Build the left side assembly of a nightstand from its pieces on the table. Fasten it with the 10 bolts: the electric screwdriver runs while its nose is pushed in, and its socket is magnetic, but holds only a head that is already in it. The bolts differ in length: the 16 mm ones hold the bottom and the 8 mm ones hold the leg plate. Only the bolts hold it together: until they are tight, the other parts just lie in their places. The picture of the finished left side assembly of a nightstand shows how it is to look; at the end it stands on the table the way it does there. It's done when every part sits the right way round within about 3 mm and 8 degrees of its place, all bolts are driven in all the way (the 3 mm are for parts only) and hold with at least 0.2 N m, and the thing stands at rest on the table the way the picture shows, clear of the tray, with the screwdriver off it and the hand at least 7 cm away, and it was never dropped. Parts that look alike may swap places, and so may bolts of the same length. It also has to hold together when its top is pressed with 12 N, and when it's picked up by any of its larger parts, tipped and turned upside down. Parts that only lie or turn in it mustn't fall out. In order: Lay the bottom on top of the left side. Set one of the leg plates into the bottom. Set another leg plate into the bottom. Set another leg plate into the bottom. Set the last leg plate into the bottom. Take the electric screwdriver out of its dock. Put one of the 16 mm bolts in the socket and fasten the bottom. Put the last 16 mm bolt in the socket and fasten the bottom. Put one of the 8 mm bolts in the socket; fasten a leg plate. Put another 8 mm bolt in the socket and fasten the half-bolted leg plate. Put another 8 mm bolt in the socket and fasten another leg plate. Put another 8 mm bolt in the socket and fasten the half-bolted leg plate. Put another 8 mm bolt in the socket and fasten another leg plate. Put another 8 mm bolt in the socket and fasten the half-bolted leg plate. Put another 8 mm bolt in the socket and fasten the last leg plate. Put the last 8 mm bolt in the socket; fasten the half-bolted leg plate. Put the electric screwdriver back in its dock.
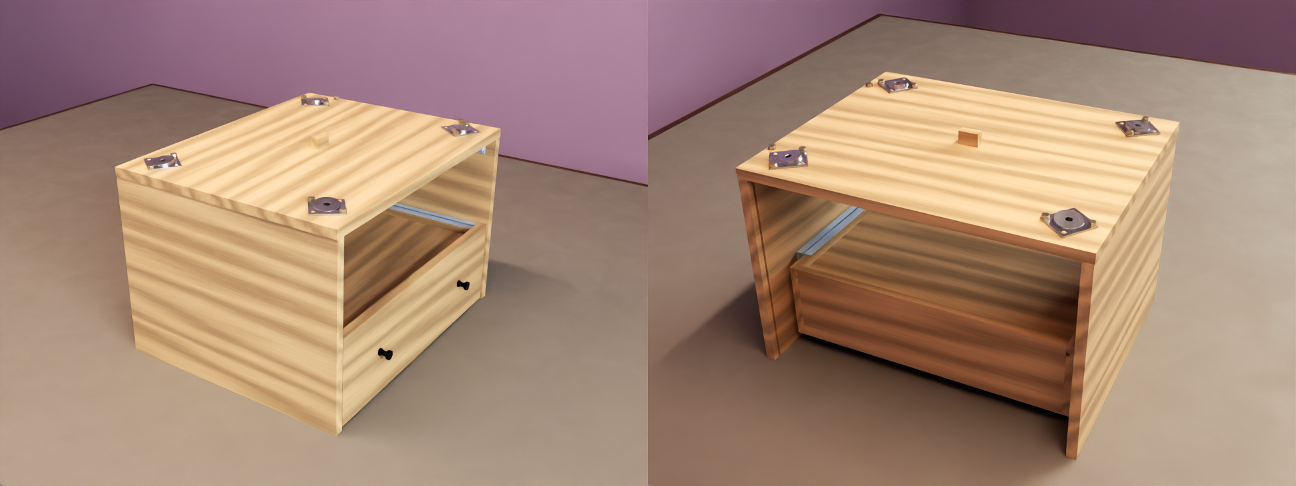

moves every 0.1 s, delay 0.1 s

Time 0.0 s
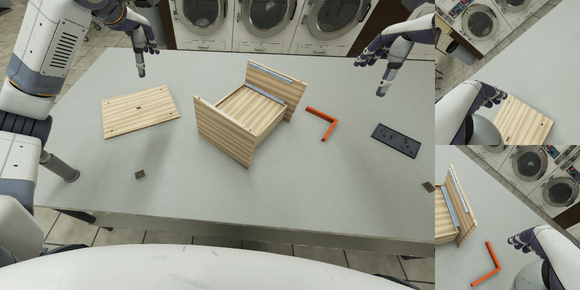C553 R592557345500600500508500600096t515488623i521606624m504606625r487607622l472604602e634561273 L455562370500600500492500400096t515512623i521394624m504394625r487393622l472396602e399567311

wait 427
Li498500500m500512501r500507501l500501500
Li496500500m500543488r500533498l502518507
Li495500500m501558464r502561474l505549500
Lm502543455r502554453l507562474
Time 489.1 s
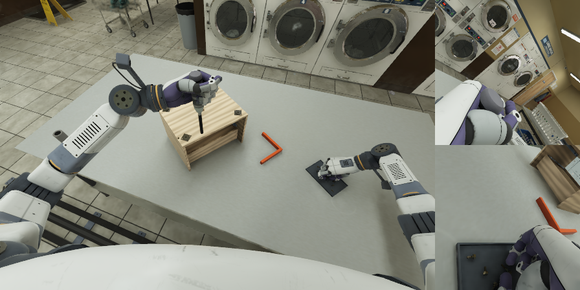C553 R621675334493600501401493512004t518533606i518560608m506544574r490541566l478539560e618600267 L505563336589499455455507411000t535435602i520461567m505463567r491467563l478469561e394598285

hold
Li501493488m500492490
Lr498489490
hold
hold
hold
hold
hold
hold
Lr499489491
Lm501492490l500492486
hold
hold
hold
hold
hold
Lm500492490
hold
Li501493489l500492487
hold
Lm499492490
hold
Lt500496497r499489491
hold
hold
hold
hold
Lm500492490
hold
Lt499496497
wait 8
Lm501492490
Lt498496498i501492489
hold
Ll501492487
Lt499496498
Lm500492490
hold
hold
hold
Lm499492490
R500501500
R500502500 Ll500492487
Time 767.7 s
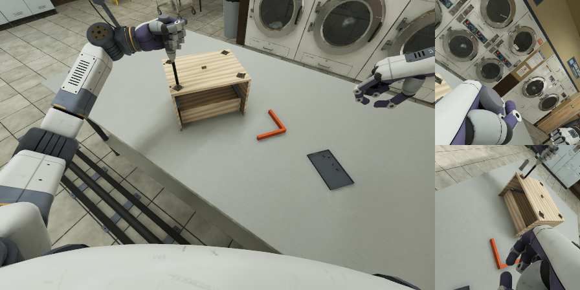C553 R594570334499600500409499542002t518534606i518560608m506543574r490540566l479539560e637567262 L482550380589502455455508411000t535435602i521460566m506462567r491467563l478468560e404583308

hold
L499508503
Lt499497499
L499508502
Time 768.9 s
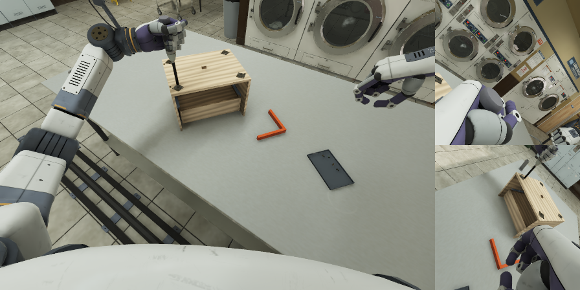C553 R594570334499600500409499542002t518534606i518560608m506543574r490540566l479539560e637567262 L482550380589502455455508411000t535435603i520460566m506462567r491467563l478468560e404584308

hold
hold
hold
Lt499498497i501493490l500491487
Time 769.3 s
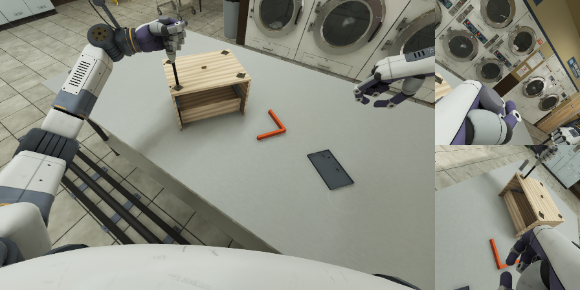C553 R594570334499600500409499542002t518534606i518560608m506543574r490540566l479539560e637567262 L482551380589502455455508411000t535435602i520460566m506461567r491467563l478468560e404584308

hold
Lm500493489
hold
Lt499498499
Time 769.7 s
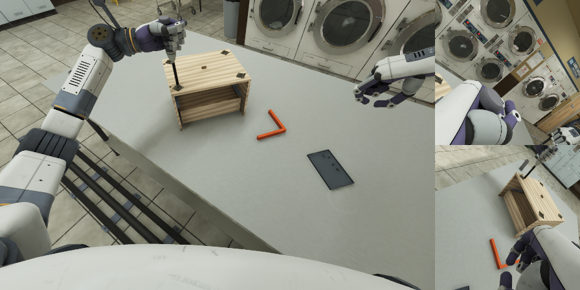C553 R594570334499600500409499542002t518534606i518560608m506543574r490540566l479539560e637567262 L482551380589502455455508411000t534434601i520460566m506462566r491467562l478469560e404584308

hold
hold
Lt499498500
Lr498490491
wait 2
Ll500490488
hold
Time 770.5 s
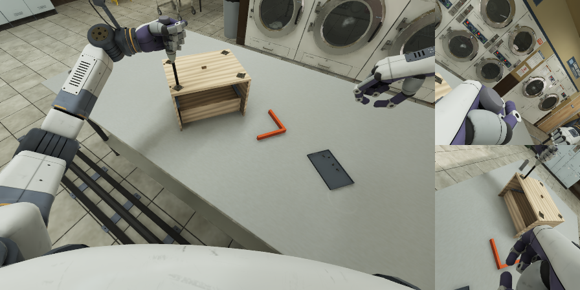C553 R594570334499600500409499542002t518534606i518560608m506543574r490540566l479539560e637567262 L482551380589502455455508411000t534435602i520460566m506462566r490467562l478469560e404584308

Lm499493490
hold
Lt499498498
hold
hold
hold
hold
hold
Lr499490492
hold
hold
hold
Lt500498499
hold
Ll499491488
Li500493490m500493490l500491488
Ll499491488
hold
hold
hold
Lr499490491
hold
Li501493490
Ll500490488
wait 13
Lt499497499
hold
hold
hold
hold
hold
Lr498490492
Lt499497498
hold
hold
hold
hold
Lt499498497
Lr499490491
hold
hold
Lt499498499
hold
Lt499498500
hold
hold
Ll499491489
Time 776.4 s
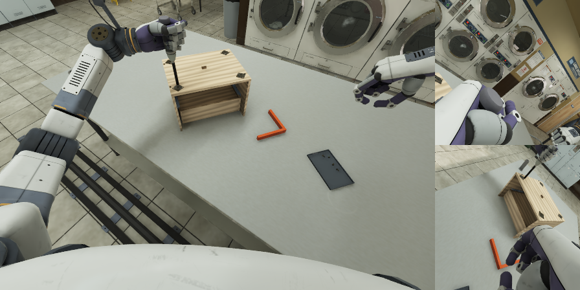C553 R594570334499600500409499542002t518534606i518560608m506543574r490540566l479539560e637567262 L482551380589502455455508411000t534435602i520460566m505462566r491467562l478468560e404584308

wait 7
Ll500490488
hold
hold
hold
hold
hold
hold
Lt499498498
hold
hold
hold
hold
hold
Ll499491488
Lt500498499
hold
hold
hold
hold
hold
hold
Li500493489l500490488
hold
hold
hold
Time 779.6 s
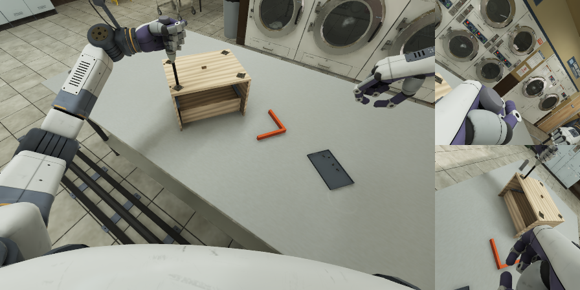C553 R594570334499600500409499542002t518534606i518560608m506543574r490540566l479539560e637567262 L482551380589502455455508411000t535435602i520461566m505462566r491467562l478468560e404584308

hold
hold
hold
Lt499498499i501493490
hold
hold
hold
hold
hold
Ll499491488
hold
Lt499497499
hold
hold
hold
hold
Ll500491488
hold
hold
Lt499497498
Lr498490492
hold
hold
hold
hold
Lt499497497r499490492
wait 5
Lt499498499r499490491
hold
hold
Li500492491
hold
hold
hold
hold
Lt500498499
Li501493490
hold
hold
hold
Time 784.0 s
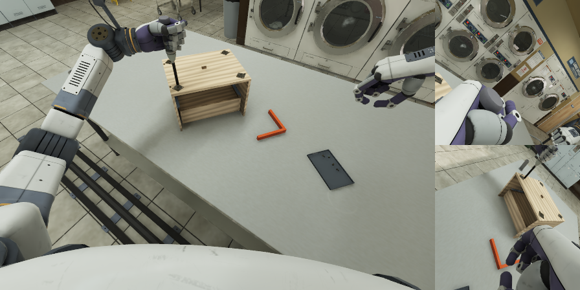C553 R594570334499600500409499542002t518534606i518560608m506543574r490540566l479539560e637567262 L482551380589502455455508411000t535435602i520460566m505462566r491467562l478468560e404584308

Lt499498499
hold
hold
hold
Ll500490487
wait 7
Li501493490
Ll500490488
Lr498490492
hold
hold
hold
Ll500492488
hold
Lt499498498
L499504503
L499496503r499490491
L498483503
L498469502
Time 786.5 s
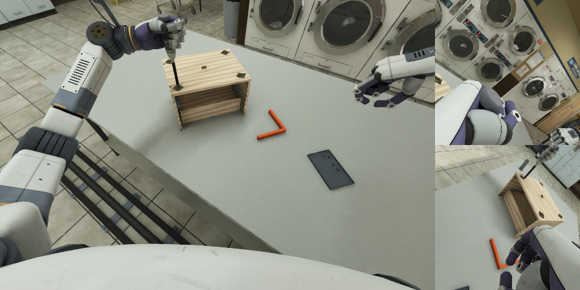C553 R594570334499600500409499542002t518534606i518560608m506543574r490540566l479539560e637567262 L482549380589502455455507411000t535435601i520460566m505462566r490467563l478469560e404583308

L499461500e498480508
L501469498
L501483499
Lt499498499
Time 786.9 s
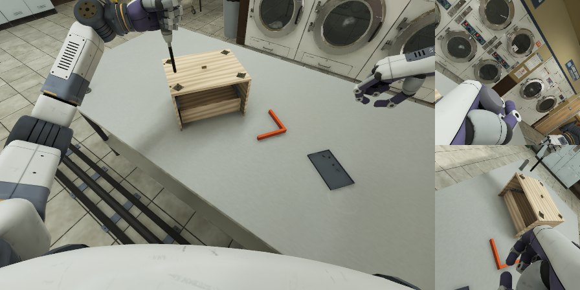C553 R594570334499600500409499542002t518534606i518560608m506543574r490540566l479539560e637567262 L482536380589500455455507411000t534435601i520460566m505462566r491467562l478469560e404577311

hold
hold
Lt500498500
hold
B500500501
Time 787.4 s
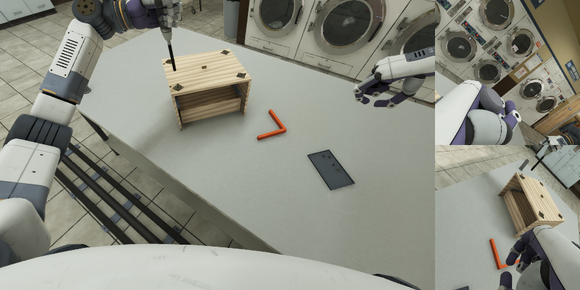C553 R594570334499600500409499542002t518534606i518560608m506543574r490540566l479539560e637567262 L482536380589500455455506411000t535435602i520460566m505462566r491467562l478469560e404576311

Ll500491489 B502503510
Lt499498498 B504507527
B507512545
B510515558
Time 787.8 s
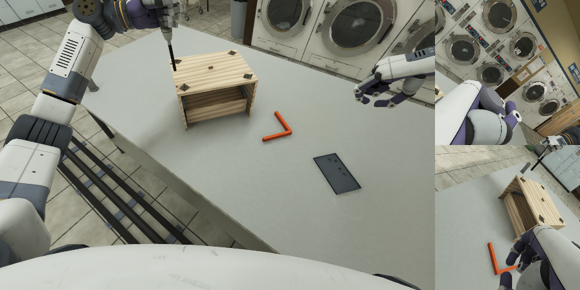C553 R594570334499600500409499542002t518534606i518560608m506543574r490540566l479539560e638567259 L482535380589500455455506411000t535435602i520460566m505462566r491467562l478468560e405576312

B511517562
B511516559
Lt499498498 B510511548
L502498498 B506507531
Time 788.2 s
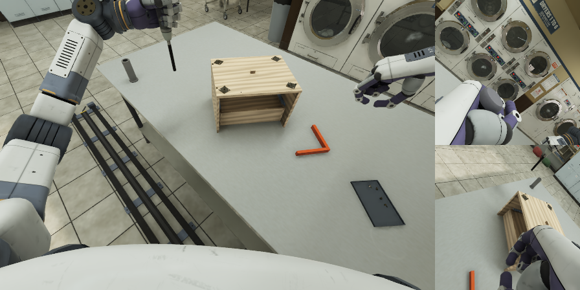C553 R594570334500600500409500542002t518534606i518560608m506543574r490540566l479539560e638567262 L482536380590500455456506411000t535435602i520460566m505462566r491467562l478468560e405576310

B502503513
hold
hold
hold
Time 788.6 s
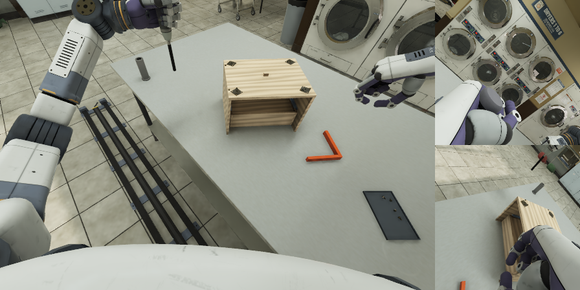C553 R594570334500600500409500542002t518534606i518560608m506543574r490540566l479539560e638567262 L482536380589500455455506411000t534435601i520460566m505462566r491467562l478468560e404576311

Lm501492490
Li500493490
Lt499498500
hold
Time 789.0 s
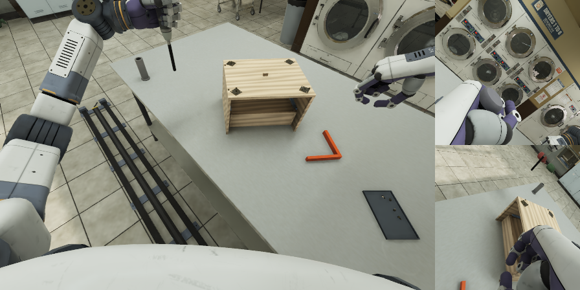C553 R594570334499600500409499542002t518534606i518560608m506543574r490540566l479539560e638567262 L482536380589500455455506411000t534435601i520460566m506462566r491467562l478468560e404576311

hold
Lm500493490r499489492
Li501493490
hold
Lt500497498m499493490
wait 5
R502502498500499500500 Lt499497498r499490491
R505506495500497500500
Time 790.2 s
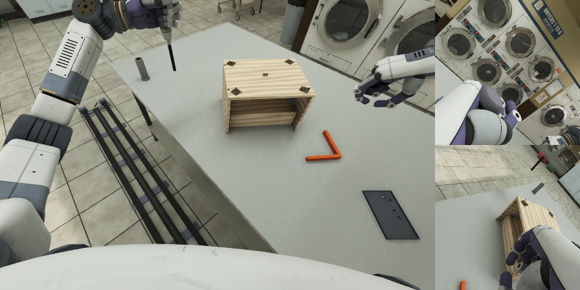C553 R594570334499600500409499542002t518534606i518560608m506543574r490540566l479539560e637567262 L482536380589500455455506411000t535435602i520460566m505462567r491467563l478468560e404576311

R510513490500494500500
R516522484500490499500
R522530478500487499500
R526535475500485499500
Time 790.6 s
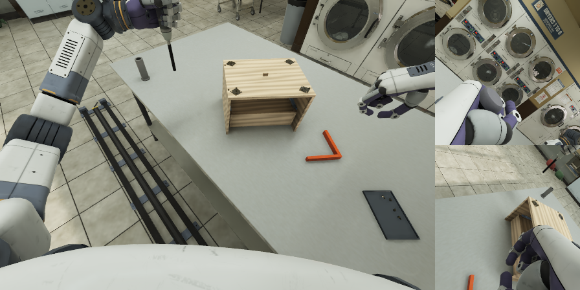C553 R599577329500600500405500532002t518534606i518560608m506543574r490540566l479539560e639567256 L482536380589500455455506411000t535435602i520460566m505462567r491467562l478468560e404576311

R528538473500484499500 Lm500493490
R528538472500483498500
R528537473500483498500 Lt499497497
R528538473500483499500
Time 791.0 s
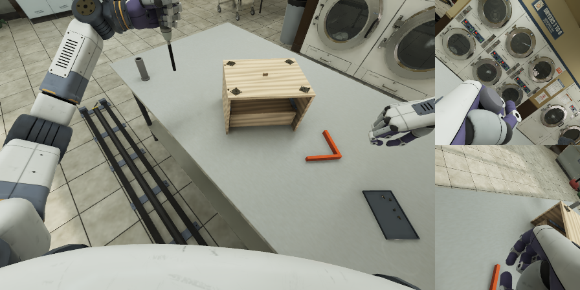C553 R611593318502600501400502509002t518534606i518560608m506543574r490540566l479539560e643564242 L482536380589500455455506411000t535435602i520460566m505462567r491467562l478468560e404576311

R528538473500483499500
R529538471500483498500 Lt499498498
R529537471500483498500 Lt499498499
R529537471500483499500 Li501493490
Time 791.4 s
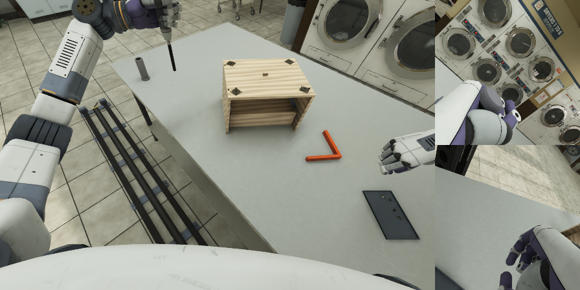C553 R623609306504600501401504485002t518534606i518560608m506543574r490540566l479539560e644555234 L482536380589500455455506411000t534434601i520460566m505462567r491467562l478468560e404576311

R528538472500483499500
R529538472500483498500
R527537474501483498500
R525535476501484499500 Lm501493489
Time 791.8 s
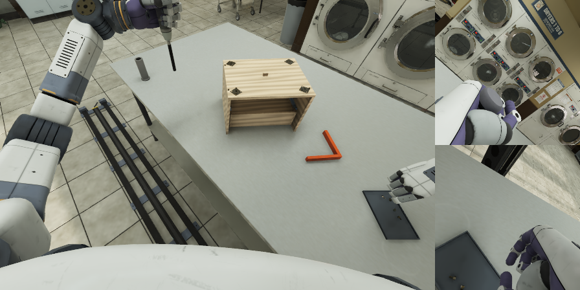C553 R634623296505600502407505464002t518534606i518560608m506543574r490540566l479539560e644549231 L482536380589500455455506411000t534434601i520460566m505462567r491467562l478468560e404576311

R521531479500487499500
R515528484499491499500
R510523490500494499500
R505517495 Lt500498499
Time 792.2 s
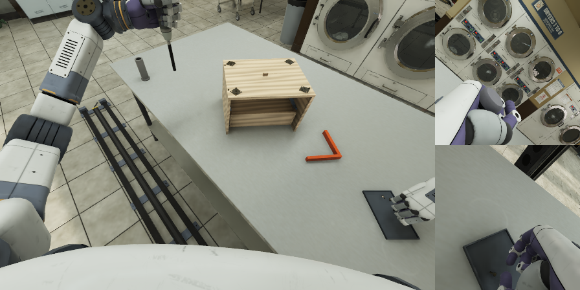C553 R643637287505600504416506446002t518534606i518560608m506543574r490540566l479539560e644552231 L482536380589500455455506411000t534434601i520460566m506462566r491467562l478468560e404576311

R502512499 Lm500493490
R500509500
R500507501
Lt499498499
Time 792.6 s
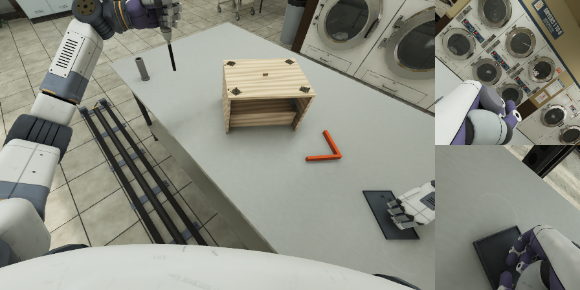C553 R644642286505600504417507445002t518534606i518560608m506543574r490540566l479539560e644557231 L482536380589500455455506411000t535435602i520460566m506462566r491467562l478468560e404576311

Lm499493490
hold
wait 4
R500500499
hold
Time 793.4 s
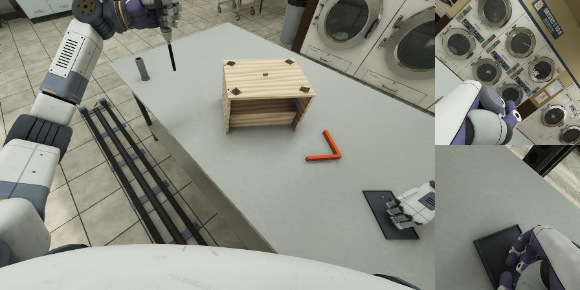C553 R644643286506600504417507445002t518534606i518560608m506543574r490540566l479539560e644558231 L482536380589500455455506411000t535435602i520460566m505462566r491467562l478468560e404576311

Lr498490492
hold
R500500500
hold
hold
hold
Lm500492490
Lt499498498r499490491
Ll499492489
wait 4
Lt499498499
Ll500491489
Lm501493489
Lr499490492
Ll500491489
Lt500498500
hold
Lm500493490l501491489
hold
Ll501492489
Lt499497498
Lm499493490
Lt499497497l500492489
Li501493489
R500501499
R500502499
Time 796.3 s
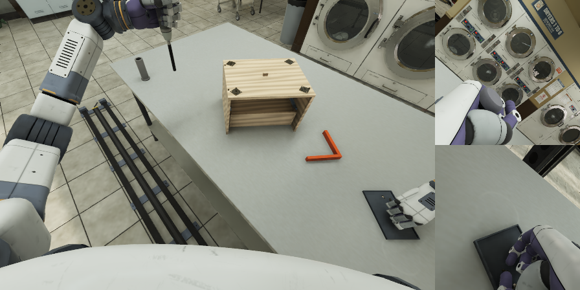C553 R644643286506600504417507445002t518534606i518560608m506543574r490540566l479539560e644557231 L482536380589500455455506411000t535434602i520460566m505462566r491467562l478468560e404576311

R500503499
R500503500
R500503500t500502499i500498499m500500499r500500499l500500499
Rt500503498i500497499m500500497r500500497l500500497 Lt499498499
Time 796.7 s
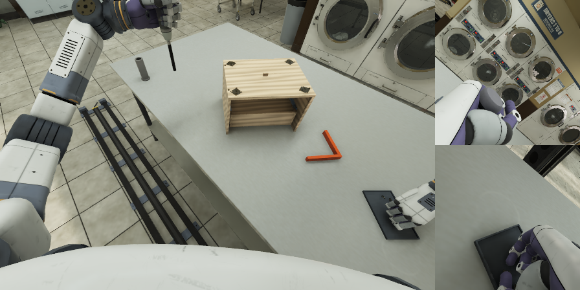C553 R644644286506600504417507445002t518534606i519559607m506543574r490540566l479539560e644558231 L482536380589500455455507411000t535434601i520461566m505462566r491467563l478468560e404576311

R500503501t500504498m500500497
Rt500502499m500500497r500500497l501500497
R499502502t500501500i500499501m500500497r500500497l501501498
R499502503500500500500t500501500m500500497l501501498
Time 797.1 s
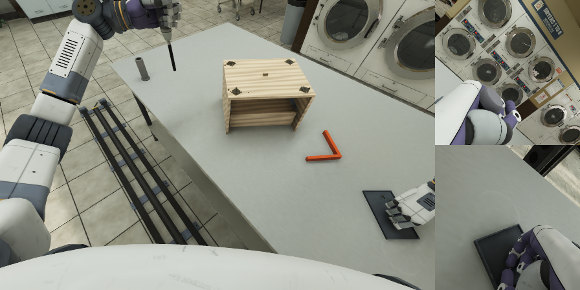C553 R643644286506600504417507445000t518538604i519556605m507543570r491540562l479539556e644559232 L482536380589500455455507411000t535435602i520461566m505462566r491467563l478468560e404576311

R498502503499500502500t500502500i500499501m500500497r500500497l500500498 Li500493490
R497502501497500504500m500500497l500500498 Lm500493490r500490491
R497503499497500505500t500503499i500499500m500500497r499501497l500500498
R497502499497500505500i500499501m500501498l500501498
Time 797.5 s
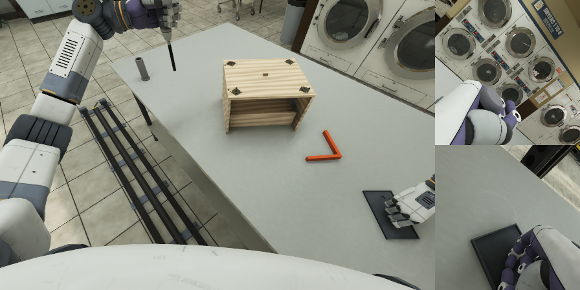C553 R643644287503600502417503445000t518539605i519554605m507543567r491540559l479540554e643562232 L482536380589500455455506411000t534435602i520460566m505462566r491467562l478468560e404576311

R497502498496500506500m500501498 Li501493490r499490491
R497502498496500505500t500502500i500499501r500501499l500501499
R498503499498500503500m500501499
Rr500501499
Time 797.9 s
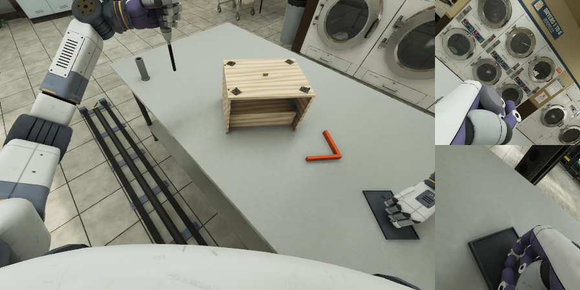C553 R641644286495600497417494445000t518540604i519553606m507544564r490542557l478541552e642567234 L482536380589500455455506411000t534435602i520460566m505462566r491467562l478468560e404576311

Rt500502500i500498500
hold
Rr500501500
Ri500498499 Lr498490492
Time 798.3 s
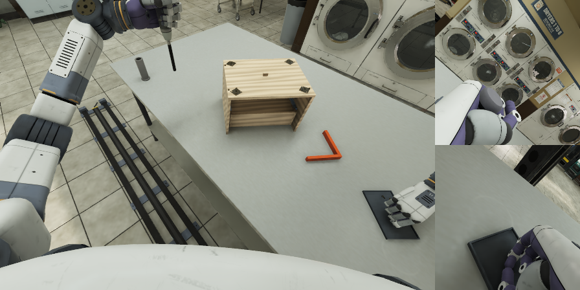C553 R641644286495600496417494445000t518540605i519553606m507545563r490542557l478541552e642567234 L482536380589500455455507411000t534435602i520460566m505462566r491467562l478468560e404576311

hold
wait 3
Re498508498
hold
Lm501492490
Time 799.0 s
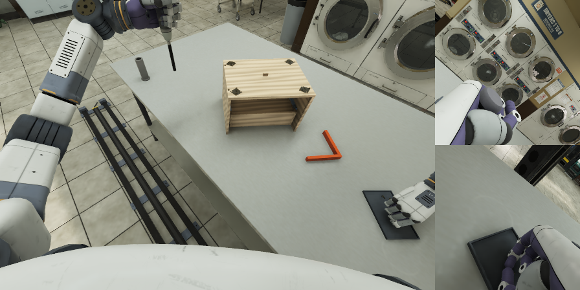C553 R641644286495600497417494445000t518540605i519553606m507545563r490543557l478541552e642568234 L482536380589500455455507411000t534435602i520460566m505462566r490467562l478468560e404576311

R499502499
R499501499 Lt499499499
R500500499
R500498500 Lr499490491
